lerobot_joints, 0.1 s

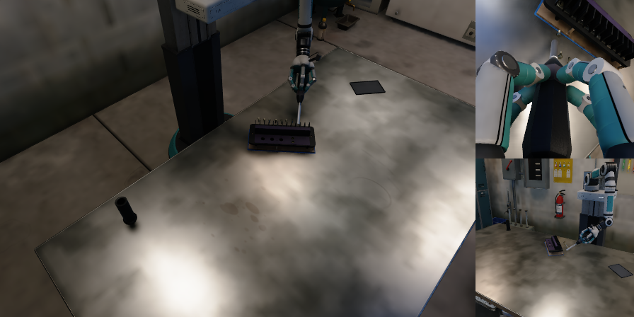R joints -38 66 107 -84 55 -79, 517 101 100, 49 -65 -58, -87 -42 -26, 26, tips 0 -22 143, 17 -5 144, 9 17 143, -16 17 144, -23 -9 144. Torso joints 832. Base. Camera 1103 -917 973, -45 47 -76, 73 69 -1
{"j1.pos": -38.3, "j2.pos": 66.4, "j3.pos": 107.1, "j4.pos": -84.0, "j5.pos": 54.8, "j6.pos": -79.3, "grip.pos": 17, "thumb_x.pos": 0.0, "thumb_y.pos": -21.5, "thumb_z.pos": 142.7, "index_x.pos": 16.6, "index_y.pos": -5.5, "index_z.pos": 143.6, "middle_x.pos": 8.5, "middle_y.pos": 16.8, "middle_z.pos": 142.8, "ring_x.pos": -15.9, "ring_y.pos": 16.7, "ring_z.pos": 144.3, "little_x.pos": -22.9, "little_y.pos": -8.9, "little_z.pos": 144.4, "t1.pos": 832.2, "forward.pos": 0.0, "left.pos": 0.0, "turn_left.pos": 0.0}

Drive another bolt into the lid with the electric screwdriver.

{"j1.pos": -38.3, "j2.pos": 66.4, "j3.pos": 107.1, "j4.pos": -84.0, "j5.pos": 54.9, "j6.pos": -79.3, "grip.pos": 7, "thumb_x.pos": -1.0, "thumb_y.pos": 2.5, "thumb_z.pos": 126.7, "index_x.pos": -12.5, "index_y.pos": 6.5, "index_z.pos": 121.4, "middle_x.pos": -4.7, "middle_y.pos": -14.1, "middle_z.pos": 117.8, "ring_x.pos": 4.1, "ring_y.pos": -17.3, "ring_z.pos": 113.3, "little_x.pos": 14.1, "little_y.pos": 7.1, "little_z.pos": 113.3, "t1.pos": 832.4, "forward.pos": 0.0, "left.pos": 0.0, "turn_left.pos": 0.0}
